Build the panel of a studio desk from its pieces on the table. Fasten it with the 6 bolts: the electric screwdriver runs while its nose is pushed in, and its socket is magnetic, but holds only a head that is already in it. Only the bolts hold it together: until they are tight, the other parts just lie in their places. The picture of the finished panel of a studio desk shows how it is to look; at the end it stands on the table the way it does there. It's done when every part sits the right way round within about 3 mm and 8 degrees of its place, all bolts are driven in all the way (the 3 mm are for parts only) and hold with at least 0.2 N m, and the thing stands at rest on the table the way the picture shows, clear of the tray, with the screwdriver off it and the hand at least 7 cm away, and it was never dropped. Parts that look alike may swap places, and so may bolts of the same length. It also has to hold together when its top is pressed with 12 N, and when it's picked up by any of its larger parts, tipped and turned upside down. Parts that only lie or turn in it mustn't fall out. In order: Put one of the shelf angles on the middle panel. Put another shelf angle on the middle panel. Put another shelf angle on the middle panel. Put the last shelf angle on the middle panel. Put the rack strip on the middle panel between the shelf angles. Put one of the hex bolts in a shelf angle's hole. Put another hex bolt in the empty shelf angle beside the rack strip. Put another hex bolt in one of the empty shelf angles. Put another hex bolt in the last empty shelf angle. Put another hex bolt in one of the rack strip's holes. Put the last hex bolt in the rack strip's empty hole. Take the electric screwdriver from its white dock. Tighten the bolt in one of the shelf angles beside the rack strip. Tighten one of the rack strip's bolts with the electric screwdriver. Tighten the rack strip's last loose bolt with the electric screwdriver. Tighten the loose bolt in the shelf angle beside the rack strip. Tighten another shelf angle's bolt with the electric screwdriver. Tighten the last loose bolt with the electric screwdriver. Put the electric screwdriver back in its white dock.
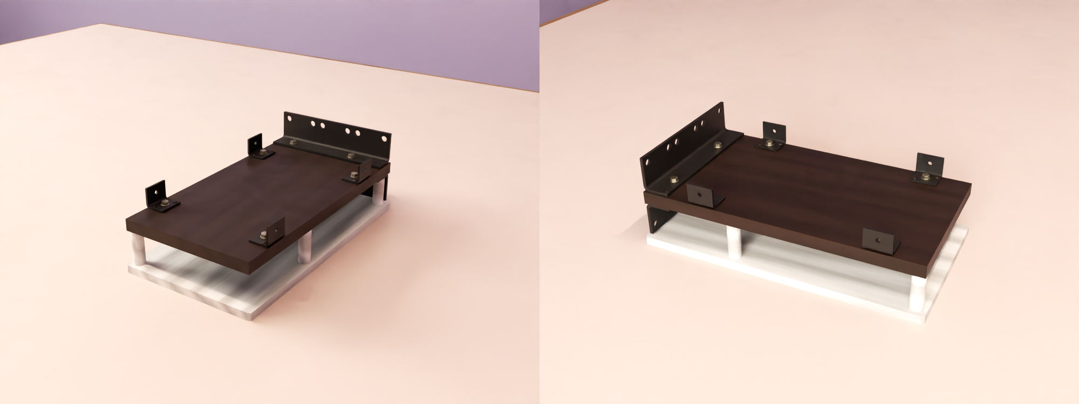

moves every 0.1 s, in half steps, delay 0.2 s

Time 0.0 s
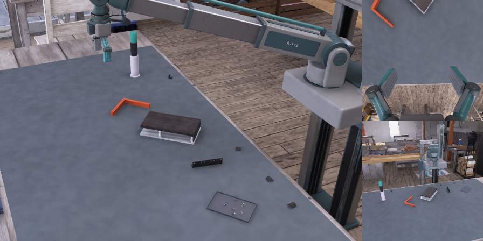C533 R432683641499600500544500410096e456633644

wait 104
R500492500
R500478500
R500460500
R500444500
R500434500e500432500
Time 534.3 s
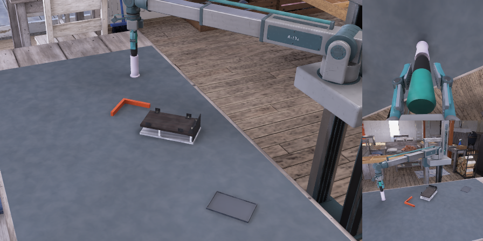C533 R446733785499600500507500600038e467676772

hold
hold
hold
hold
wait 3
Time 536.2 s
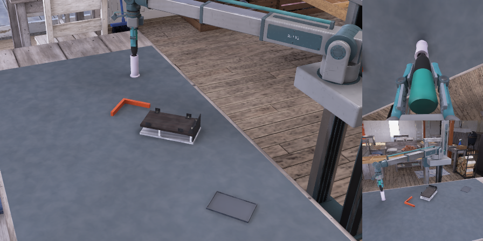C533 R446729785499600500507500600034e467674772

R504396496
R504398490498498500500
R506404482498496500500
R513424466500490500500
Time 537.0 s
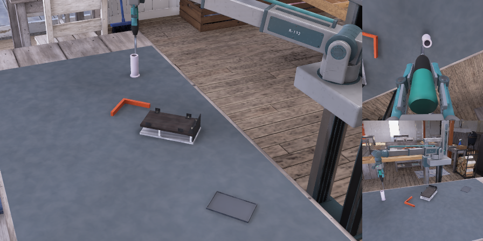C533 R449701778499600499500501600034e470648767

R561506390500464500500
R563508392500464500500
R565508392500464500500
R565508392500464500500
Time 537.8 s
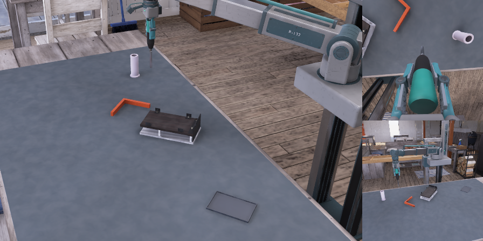C533 R470703742499600500459500591034e491650733

R565506386500464500500
R565504388500464500500
R565502388500464498500
R563504390500464498500
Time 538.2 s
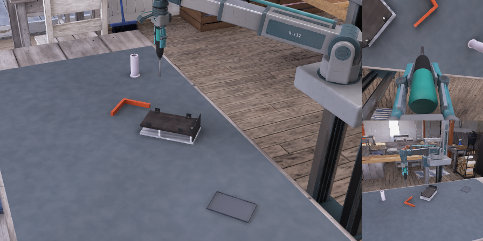C533 R481705722498600499441500581034e503651716

R563506388500464500500
R563506388500464500500
R565508390498464500500
R563508390498464500500
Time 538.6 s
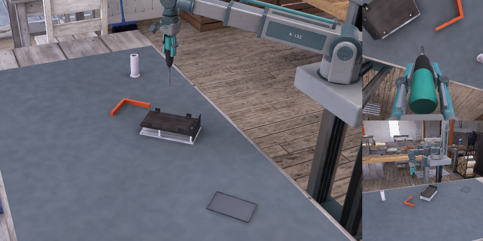C533 R492706703499600500425499566034e514653698

R561510390498466500500
R561510392500466500500
R559512398500468498500
R550514415500472498500
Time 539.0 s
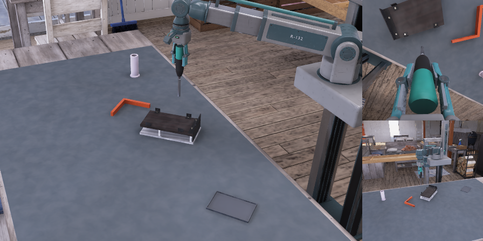C533 R503708684499600499413499549034e526654682

R538516437498480498500
R523514461498486500500
R511512480
hold
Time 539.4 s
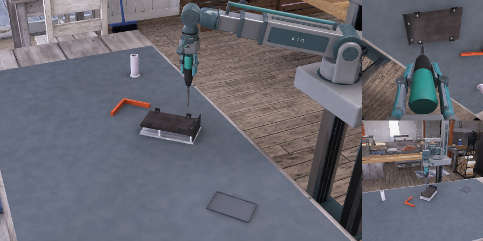C533 R511711670500600499406500534034e535657668

R502502498
hold
hold
hold
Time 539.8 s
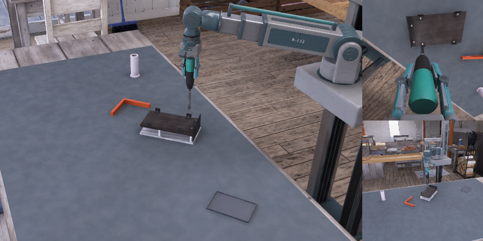C533 R512712668500600499405500532034e537658667

hold
hold
R500498500
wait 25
R500502500
R500506498
R500514498500500502500
R500524496
R502530496498500502500
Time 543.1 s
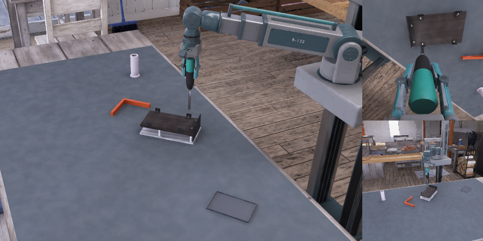C533 R512713668500600499405500532034e537659667

R502532496498500502500
R500526498
R500520500
R500512502
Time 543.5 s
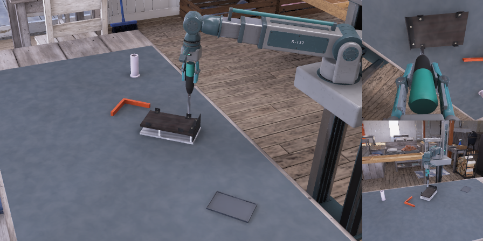C533 R512717667499600498405499532034e538663666

R500510502
R502506502
hold
R500500502
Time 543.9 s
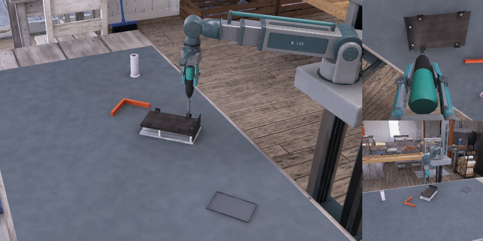C533 R512721668498600498405499532034e538666666

R498498500
R496498498
R498498496
R502498496
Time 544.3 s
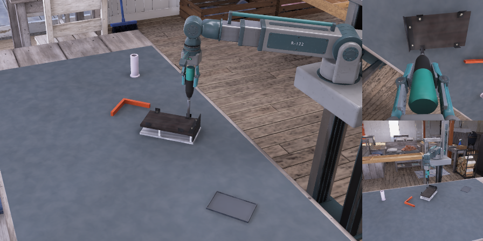C533 R512721668498600498405499532034e538666667

R506498498
R506502500
R502504502
R500508502
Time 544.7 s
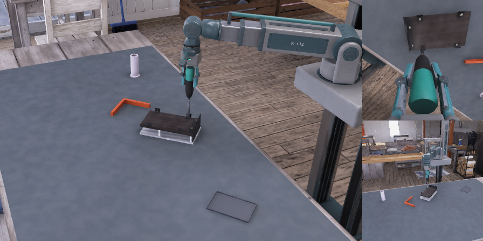C533 R512721667498600498405499532034e538666666

R498512502
R498514500
R500514500
hold
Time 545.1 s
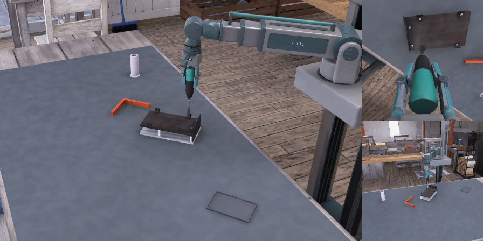C533 R512722667497600498405498532034e538667666

hold
hold
hold
hold
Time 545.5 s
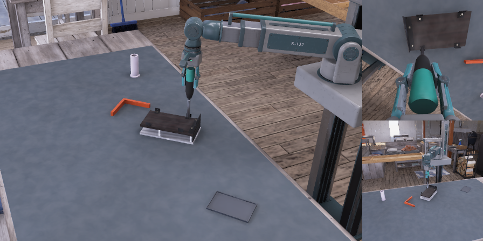C533 R512723667497600498405498532034e538667666

hold
R500512500
R498512500
hold
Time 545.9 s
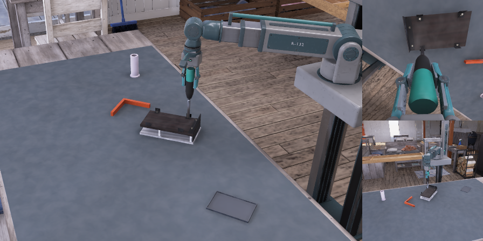C533 R512723667497600498405498532034e538667666

hold
hold
R500510500
hold
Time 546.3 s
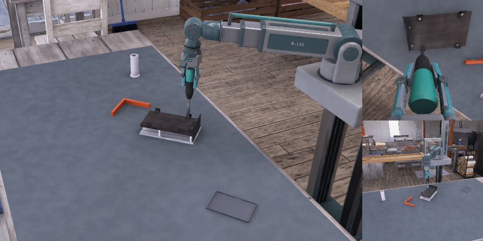C533 R512723667497600498405498532034e538667666

R500510500
hold
hold
R500510500
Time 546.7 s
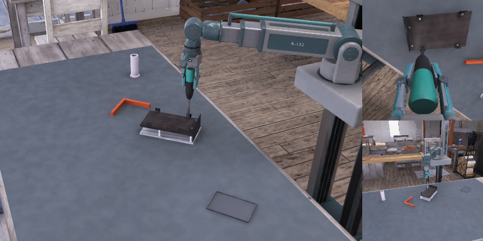C533 R512723667497600498405498532034e538668666

hold
hold
hold
hold
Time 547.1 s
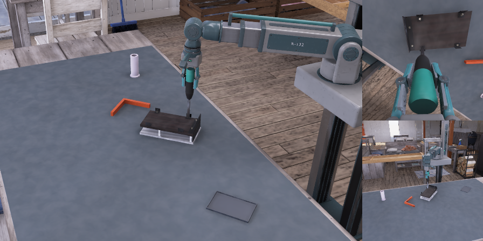C533 R512723667497600498405498532034e538668666

R500510500
hold
hold
R500510500
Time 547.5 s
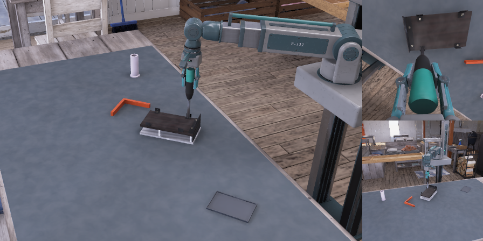C533 R512723667497600498405498532034e538668666

hold
hold
R500510500
hold
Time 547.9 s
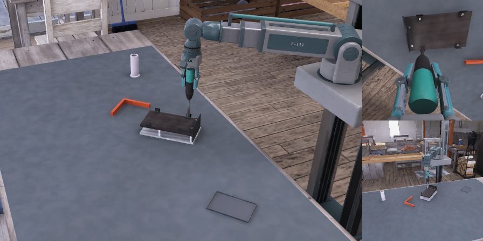C533 R512723667497600498405498532034e538668666

hold
R500510500
hold
hold
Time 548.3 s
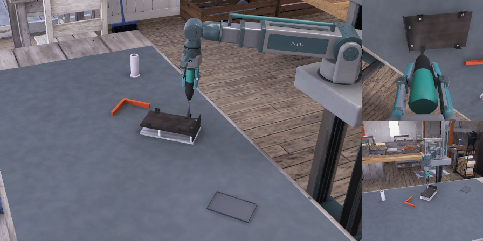C533 R512724667497600498405498532034e538668666

hold
hold
hold
hold
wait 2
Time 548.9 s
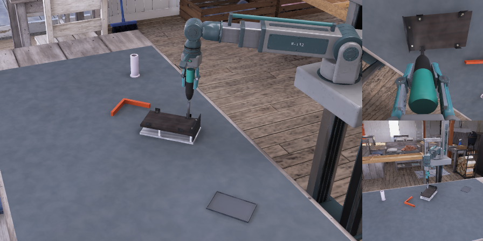C533 R512724667497600498405498532034e538668666

hold
hold
R502506496504500500500
R504502490508500500500
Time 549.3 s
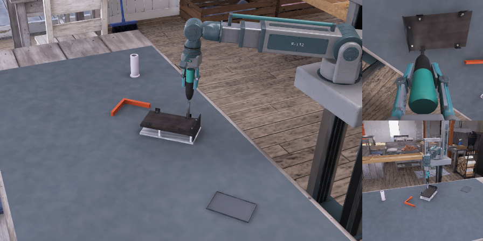C533 R512724667497600498405498532034e538668666

R505500478516500502500
R507500468522500503500
R509506458530500505500
R511510452534500507500
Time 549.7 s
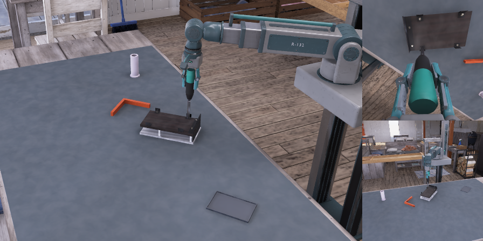C533 R513723666496600502405496532034e539668663

R513512448538502507500
R513514448538502509500
R513518452534500507500
R511520458530500507500
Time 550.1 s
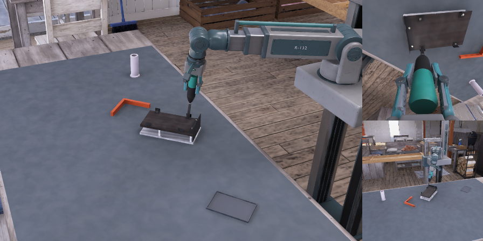C533 R514724658492597522406485530034e543670647

R507518468524500505500
R505514476516500504500
R502506488508500500500
R502496496
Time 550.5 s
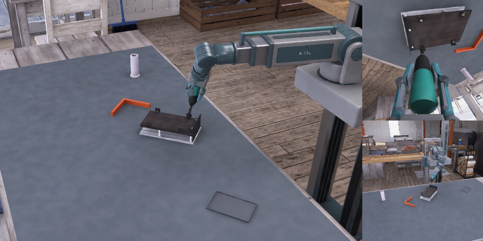C533 R516727650487590541407474526034e548675632

R500482502
R502468506494502498500
R504454514488502496500
R507448526476500495500
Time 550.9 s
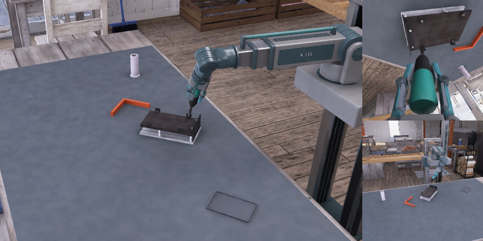C533 R517726648487589544407473525034e548676629

R511450544462500491500
R513454558450500487500
R516460560448500487500
R513468556450500489500
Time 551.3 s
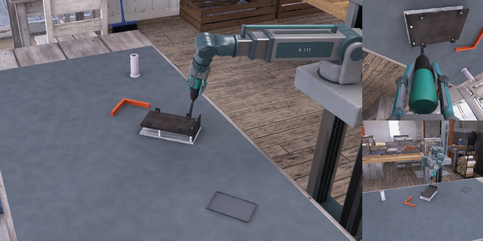C533 R518718652490594533406480529034e548667638

R511476542462500493500
R507484528474500495500
R504490514
R502496506
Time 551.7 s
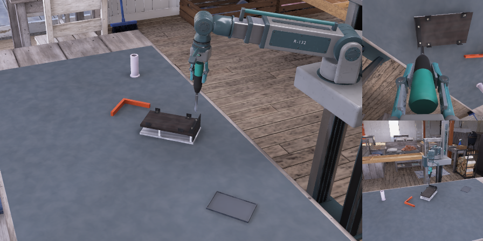C533 R520713662496600503406496532034e547659659

hold
hold
hold
hold
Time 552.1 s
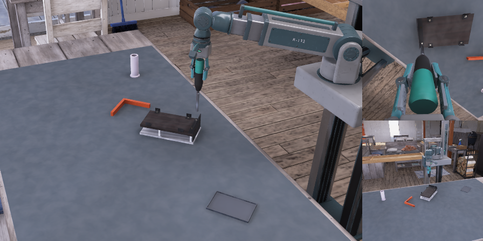C533 R521712664498600498405498532034e546658664

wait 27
R500500498
R498504496
R498512494
R498522492
R498530492
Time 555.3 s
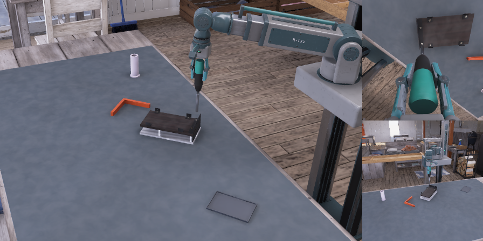C533 R521712664498600498405498533034e546659663

R498534494502500498500
R498530496
R500522498
R500514500
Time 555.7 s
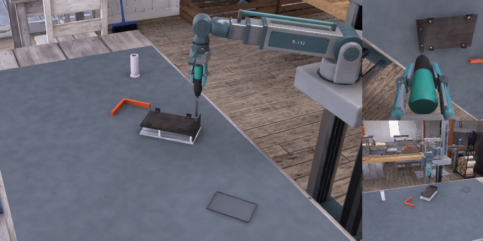C533 R520718662498600498405499533034e546663662

R500508502
R500506500
R500502498
R504500498
